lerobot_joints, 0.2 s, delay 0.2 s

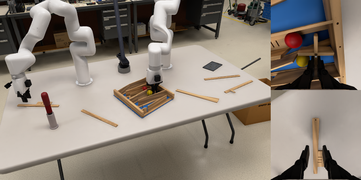R joints -23 8 -42 140 9 35 41, 227 -710 70, 0 0 -100, -92 39 0, 35. L joints 39 11 -5 136 2 34 -147, 417 86 52, -1 0 -100, 0 100 0, 7. Camera 1566 -414 833, -81 26 -53, 33 94 -4
{"right_j1.pos": -23.4, "right_j2.pos": 7.6, "right_j3.pos": -42.4, "right_j4.pos": 139.8, "right_j5.pos": 8.9, "right_j6.pos": 35.0, "right_j7.pos": 40.6, "right_grip.pos": 39, "left_j1.pos": 39.0, "left_j2.pos": 11.2, "left_j3.pos": -4.7, "left_j4.pos": 136.0, "left_j5.pos": 2.2, "left_j6.pos": 33.6, "left_j7.pos": -147.5, "left_grip.pos": 7}

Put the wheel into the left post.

{"right_j1.pos": -23.4, "right_j2.pos": 7.5, "right_j3.pos": -42.4, "right_j4.pos": 139.8, "right_j5.pos": 8.8, "right_j6.pos": 34.9, "right_j7.pos": 40.7, "right_grip.pos": 39, "left_j1.pos": 38.9, "left_j2.pos": 11.1, "left_j3.pos": -4.6, "left_j4.pos": 136.0, "left_j5.pos": 2.2, "left_j6.pos": 33.7, "left_j7.pos": -147.9, "left_grip.pos": 25}
